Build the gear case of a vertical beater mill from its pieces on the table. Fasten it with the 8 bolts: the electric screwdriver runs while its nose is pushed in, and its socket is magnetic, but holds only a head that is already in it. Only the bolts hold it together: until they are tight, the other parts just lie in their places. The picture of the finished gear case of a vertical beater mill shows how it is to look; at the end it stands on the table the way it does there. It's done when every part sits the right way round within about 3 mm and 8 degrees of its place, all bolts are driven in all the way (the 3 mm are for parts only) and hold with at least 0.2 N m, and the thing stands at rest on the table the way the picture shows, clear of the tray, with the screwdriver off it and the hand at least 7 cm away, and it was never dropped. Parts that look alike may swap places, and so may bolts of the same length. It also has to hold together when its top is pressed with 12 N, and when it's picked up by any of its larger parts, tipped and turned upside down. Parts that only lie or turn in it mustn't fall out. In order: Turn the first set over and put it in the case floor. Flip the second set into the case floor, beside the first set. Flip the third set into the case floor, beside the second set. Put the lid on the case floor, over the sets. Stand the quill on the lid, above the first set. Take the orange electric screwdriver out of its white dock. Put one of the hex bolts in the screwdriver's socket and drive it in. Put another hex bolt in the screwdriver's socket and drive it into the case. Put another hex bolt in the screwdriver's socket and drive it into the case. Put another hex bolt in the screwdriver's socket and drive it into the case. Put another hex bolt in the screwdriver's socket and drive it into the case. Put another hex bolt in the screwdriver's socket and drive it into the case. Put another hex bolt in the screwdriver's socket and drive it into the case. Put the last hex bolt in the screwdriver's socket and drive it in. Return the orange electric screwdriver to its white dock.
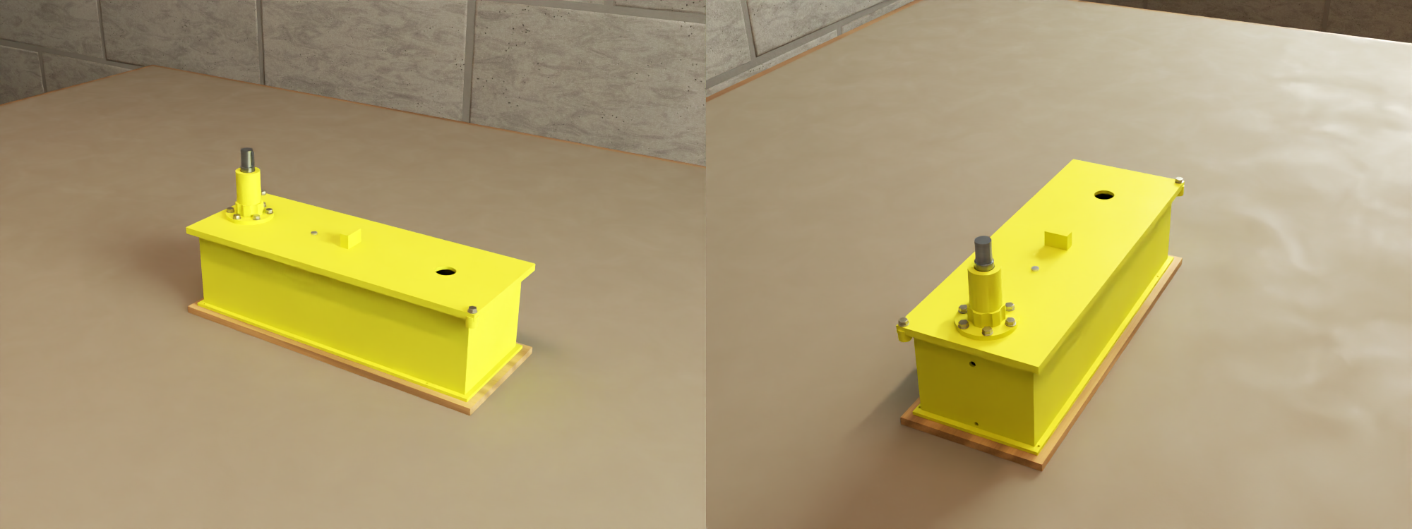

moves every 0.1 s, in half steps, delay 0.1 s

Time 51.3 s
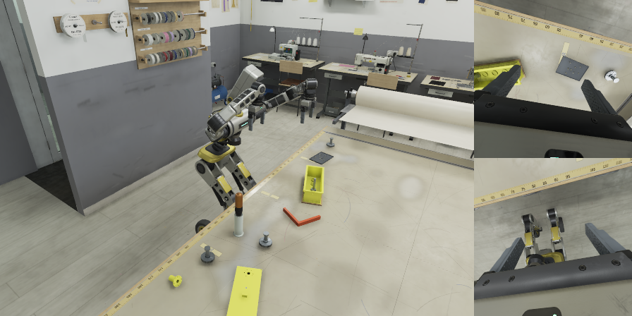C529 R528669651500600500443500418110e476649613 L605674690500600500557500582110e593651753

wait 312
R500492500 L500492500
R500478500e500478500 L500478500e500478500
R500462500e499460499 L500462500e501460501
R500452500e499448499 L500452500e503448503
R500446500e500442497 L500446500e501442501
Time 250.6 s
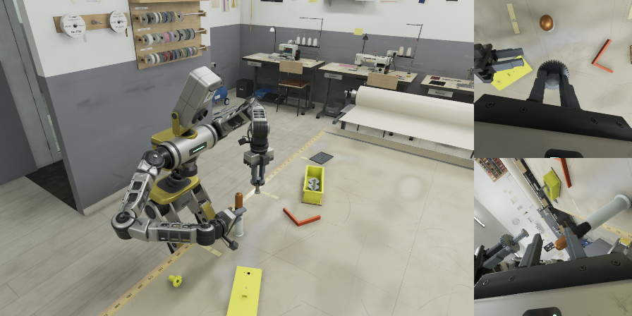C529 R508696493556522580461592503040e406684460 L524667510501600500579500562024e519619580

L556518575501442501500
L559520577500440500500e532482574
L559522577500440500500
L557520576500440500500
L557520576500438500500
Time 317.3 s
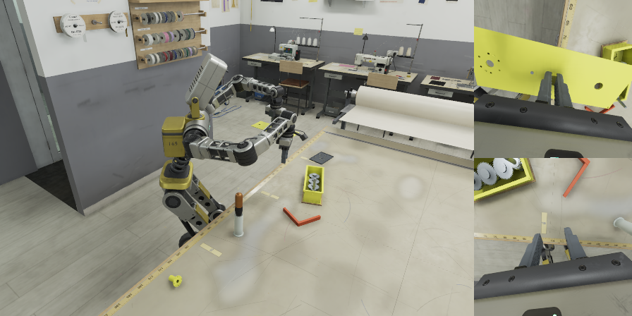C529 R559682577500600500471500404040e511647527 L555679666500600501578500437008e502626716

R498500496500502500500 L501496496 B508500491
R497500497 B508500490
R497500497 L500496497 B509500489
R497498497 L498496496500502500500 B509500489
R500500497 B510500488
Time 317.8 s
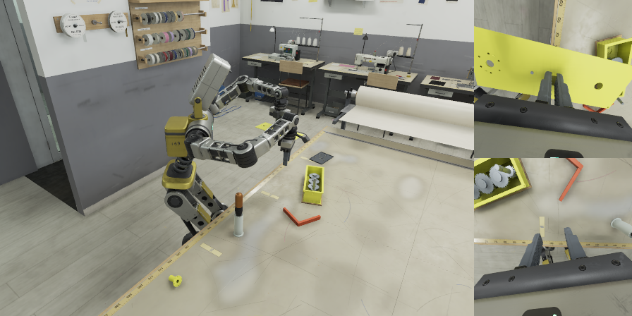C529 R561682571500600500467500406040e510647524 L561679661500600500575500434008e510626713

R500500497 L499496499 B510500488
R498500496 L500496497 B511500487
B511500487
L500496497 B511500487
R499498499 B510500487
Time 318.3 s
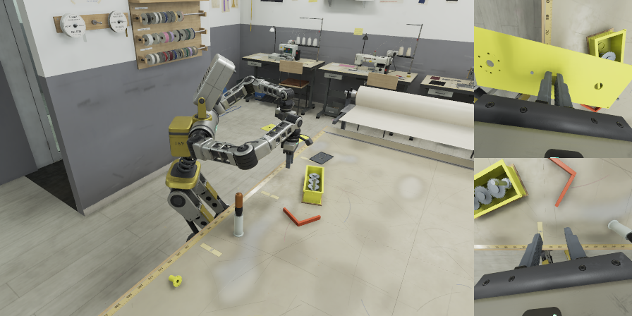C529 R563682565500600500463500407040e511647520 L568680655500600500571500430008e520626709

B510500487
B511499487
B511499487
B510500487
R499500501 L499494501 B509500488
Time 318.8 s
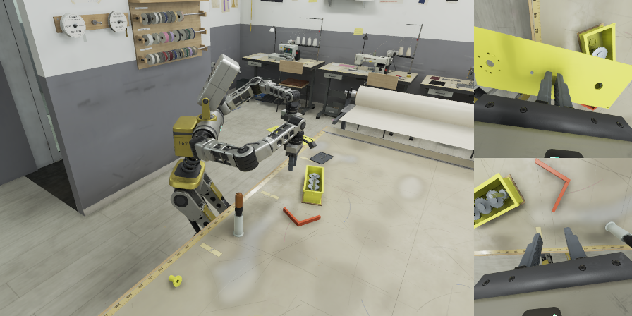C529 R566681559500600500458500409040e511647517 L575680648500600500568500426008e530626705

R499500504 L499494504 B509500489
R502500504 L499496504 B509500490
R503500503 L499496504 B508500490
L499496504 B507500491
R500500503 B506500492
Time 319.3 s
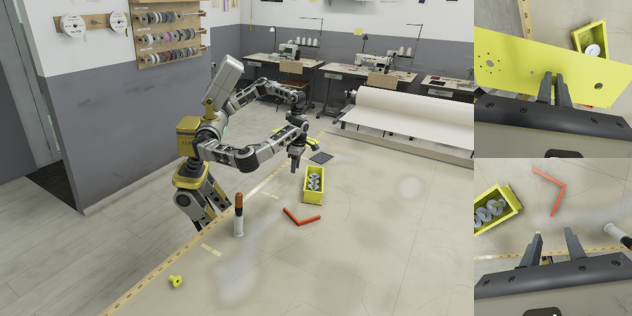C529 R568681554500600500454499411040e512647514 L581679643500600500564500423008e539626701

L497496503503498500500e494494497 B506500493
R502500504 L499496504 B505500494
R502498504500498500500 L499496504 B504500496
R502498504 L499496504 B503500497
R502500504 L497496506 B502500498
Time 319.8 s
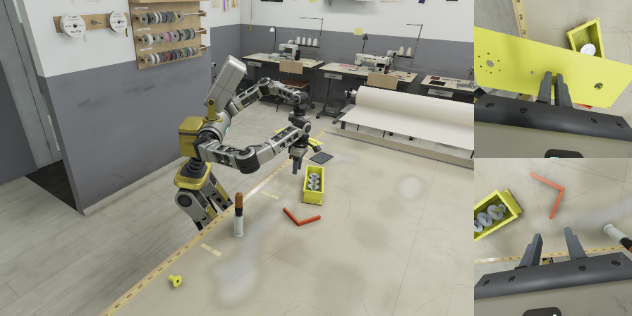C529 R570682552500600500453499412040e513647513 L584679641500600501563500423008e542626699

R503500503
L499494504500498500500
R500500503499498499500
L497496503
hold
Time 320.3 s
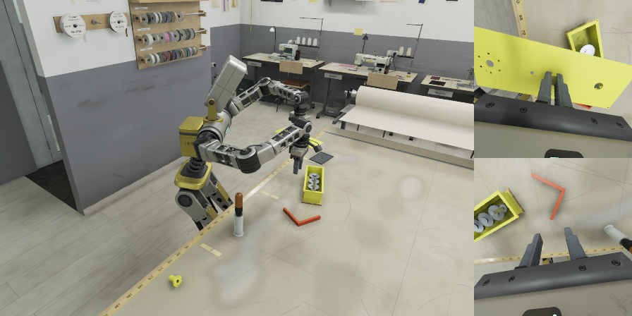C529 R571682553500600499453499412040e514647514 L584679641501600501564500423008e542626700

R500498500 L500496500
hold
hold
hold
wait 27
R497500497 L500496497 B500500495
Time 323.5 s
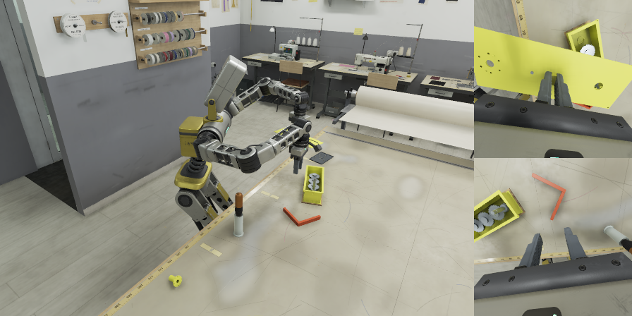C529 R571681553500600499453499411040e514647514 L584679641501600501564500423008e542626700

R491500489500502500500 L501496487501502501500 B500500484
R482500475500506500500 L502496472501506501500 B500500471
R473500464500510500500 L500496456500510500500 B500500459
R471500461500512500500 L499496452500512500500 B500500448
R468498464500510500500 L497494453500510500500 B500500439
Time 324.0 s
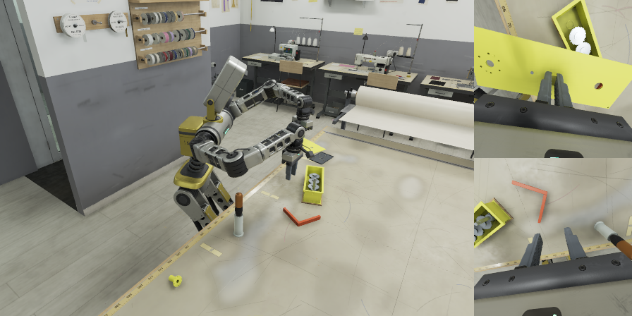C529 R556682534500600499438499422040e494648504 L585680619500600500548500412008e552626683

R468498470500508500500 L496494461501508499500 B501500431
R472500477500508500500 L493496466501508499500 B501500426
R477500484500506500500 L494496475500506500500 B500500424
R484500491500504500500 L494496486501504501500 B500500424
R491498497 L496494496 B500500426
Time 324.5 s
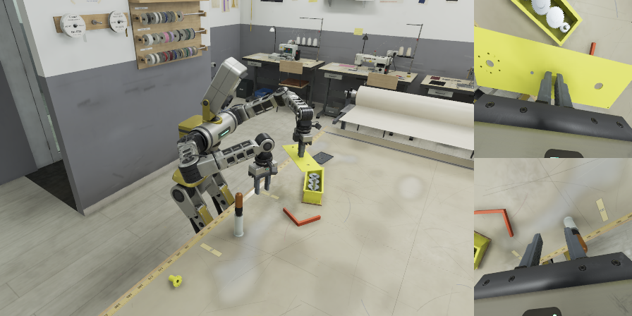C529 R524682509500600499417499444040e460649498 L578680580500600500520500402008e562627654

R501500501 L500496503500500500500 B501500430
R509500505500498500500 L505496510500498500500 B501500437
R520500508500496500500 L510496518500496500500 B500500446
R529498510500492500500 L515496528500492500500 B500500456
R536498512500492500500 L518494533500490500500 B500500468
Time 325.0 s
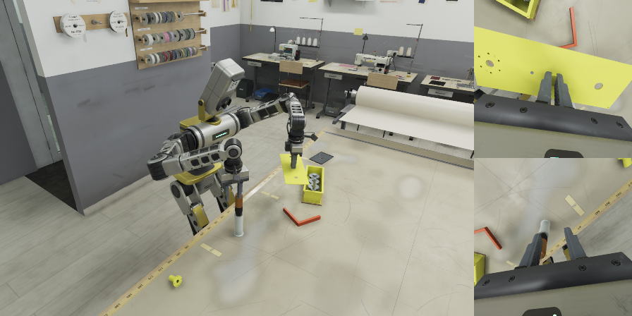C529 R497682498500600499407499464040e430649501 L565680556501600500497500400008e567627629

R544500514500490500500 L524496536501490499500 B500500481
R549500516500490500500 L528498540503490500500
R546500516500490500500 L525496540501490501500
R536500512500492500500 L519494532500492500500
R519500507500494500500 L509494520
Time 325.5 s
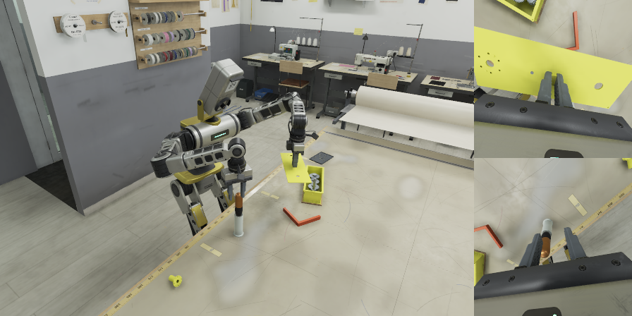C529 R503681500499600499409499459040e433648503 L569680561500600500502500400008e571627632

R506500503 L502496507
hold
R501500501 L500496500503498500500
hold
L499496501500500500500
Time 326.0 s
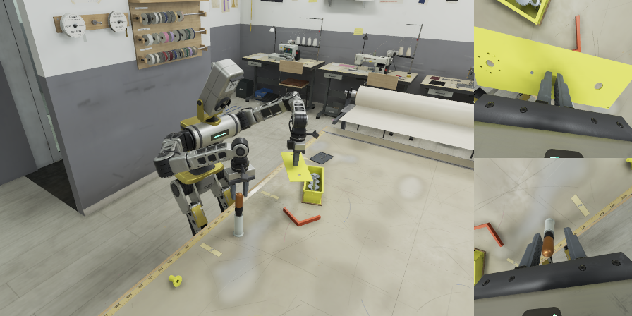C529 R505681500499600499409499458040e436648504 L570679562501600500504500400008e572626634

hold
hold
L500494500503500500500
hold
hold
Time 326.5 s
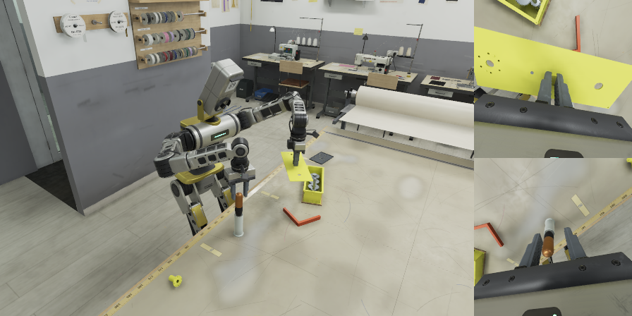C529 R505682500499600499409499458040e436648504 L570679562501600501504501400008e572626634

hold
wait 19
L503498503500508500500
L509502508500518500500
L517506516500534500500
L525508523500548500500
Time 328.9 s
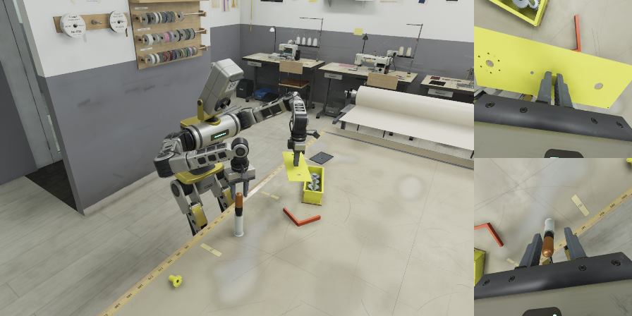C529 R505682500499600499409499458040e436648504 L570680563501600500497500400008e572627635

L531510529501562501500
L536514531501572501500
L538516533500576500500
L539516537499576499500
L539514537499576499500e512518539
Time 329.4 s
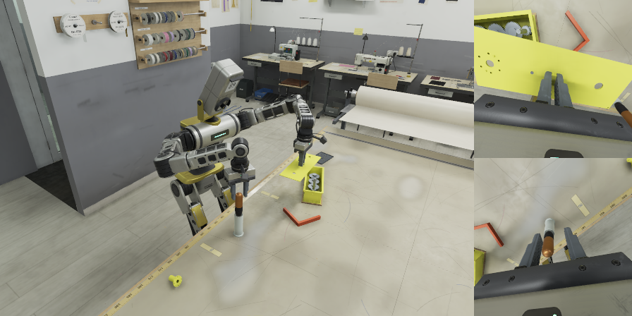C529 R505682500500600499409499458040e436648504 L579684570500600500441500419008e577634643

L536514537501576499500
L536516534501576499500
L538518536499576499500
L539518537499576499500
L539514537497576497500
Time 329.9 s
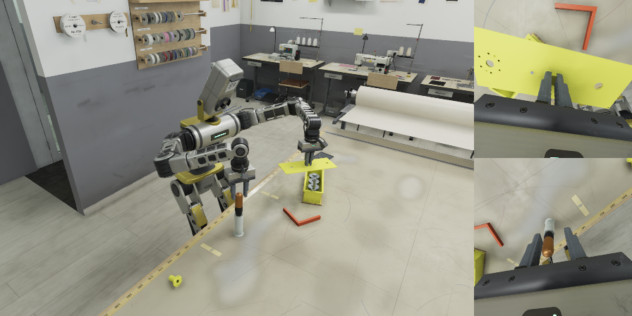C529 R505682500500600499409499458040e436648504 L590690581500600498401499485008e581641655

L538514536500576497500e504514534
L538514536498578496500
L538514536498578496500
L539514534497576497500
L539514534499576499500
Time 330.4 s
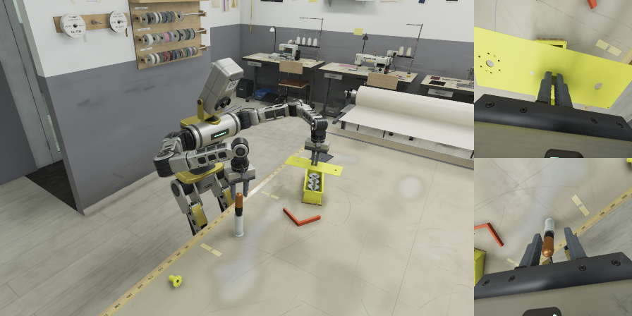C529 R505682500499600499409499458040e436647504 L600695591500600497413501549008e582645662

L539516534498576496500
L539516534498578496500
L541516536497578497500e496510524
L538516536497576497500
L538518533497572494500
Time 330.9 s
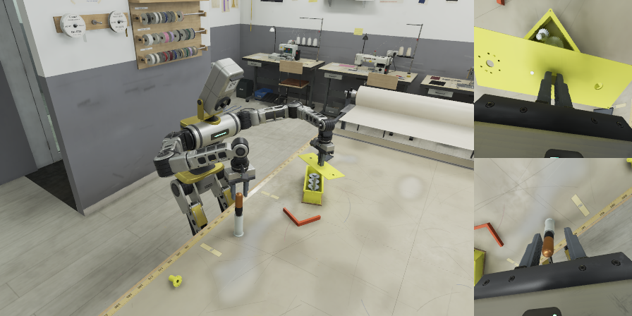C529 R505682500499600499409499458040e436648504 L611701600499600497468503595008e581650667

L530518526497562494500
L522520521499548499500
L513514512499530499500
L507508507499514499500
L503502503499506499500
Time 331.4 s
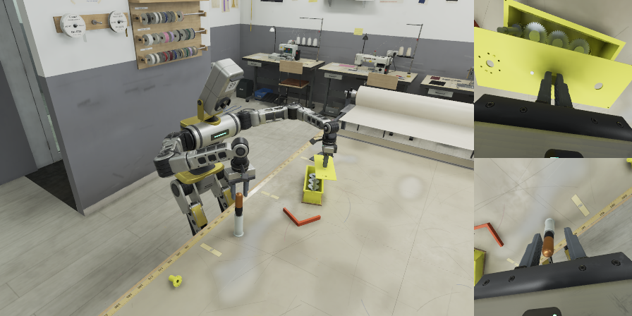C529 R505681500499600499409499458040e436648504 L618707607500600496520504598008e581653671

L500498500
L499496499499502501500
hold
hold
hold
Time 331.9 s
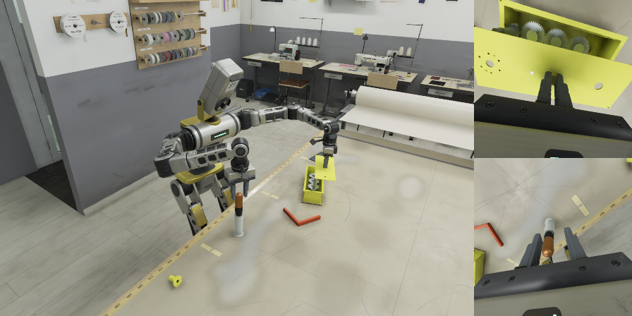C529 R505681500499600499409499458040e436648504 L618707607499600496522504597008e581653671

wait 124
L496496502497500500500
L492498503
L486500506496502502500
L479504508496502502500
L473508508494502503500
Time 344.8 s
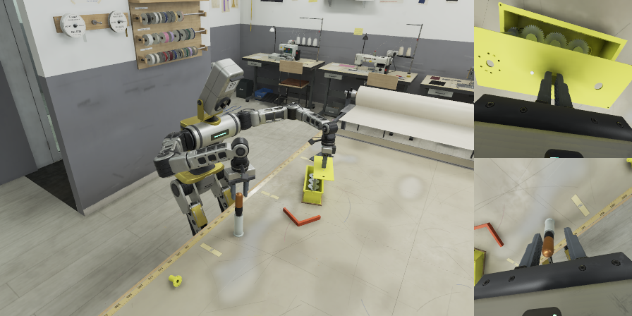C529 R505682500499600499409499458040e436648504 L616708608499600494523506597008e581654673

L472508509493502502500
L472508509
L472506509496500502500
L478504506494500503500
L486502503
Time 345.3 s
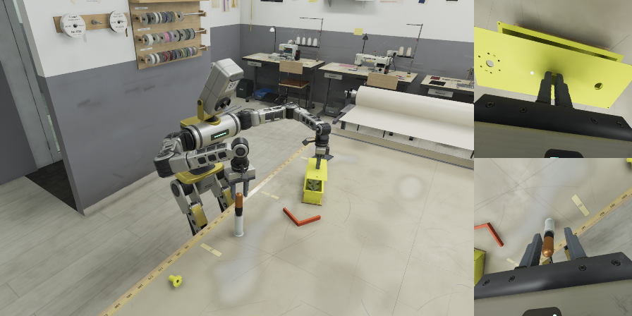C529 R505681500499600499409499458040e436648504 L609712610497599489523511597008e578656681

L493498502
hold
hold
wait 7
L500498500
L500502500
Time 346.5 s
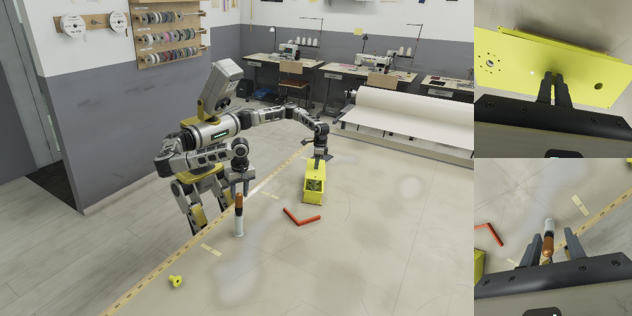C529 R505681500499600499409499458040e436648504 L608712611497599489523511597008e578656682

L499504499
L499502499499502499500
L499500499
L499500499
L497498497
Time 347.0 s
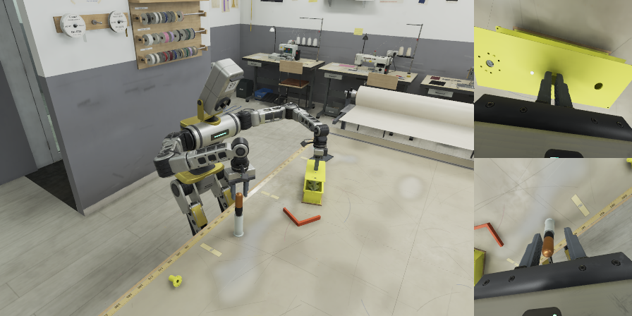C529 R505681500499600499409499458040e436648504 L608714610498599489524512596008e578657682

L497500497
L499502499
L500504500
L501504501
L501504501
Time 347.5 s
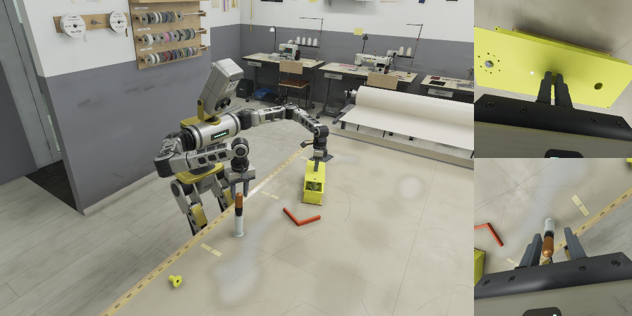C529 R505681500499600499409499458040e436648504 L608715610497599489524511596008e578657681

L500504503
L499502501
L499502501
L497500500
L496500499
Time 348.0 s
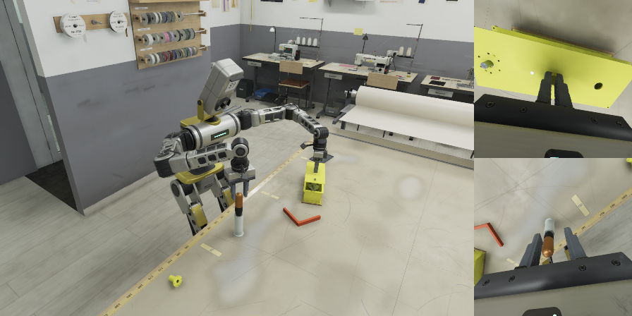C529 R505681500499600499409499458040e436648504 L608717610498599488524512596008e578658681

hold
L499496499
L500494497
hold
L501494499500500500500
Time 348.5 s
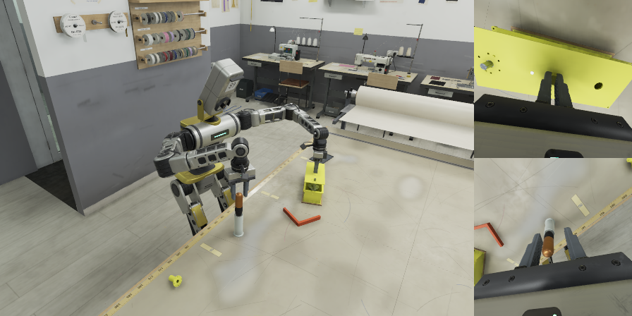C529 R505681500499600499409499458040e436648504 L608717610497599489524511596008e578658681

L500494497501500499500
L499494499501500499500
L497496500503500500500e501490493
L497496500503500500500
L499494499503500500500
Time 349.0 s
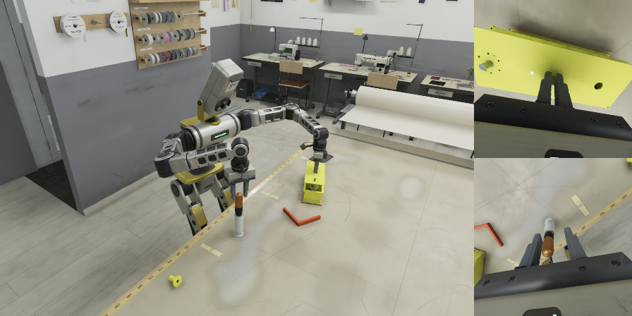C529 R505682500499600499409499458040e436648504 L608717610498600492524508597008e579656680

L499496499501500499500
hold
hold
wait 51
L499494499501500501500
L499494499503500500500
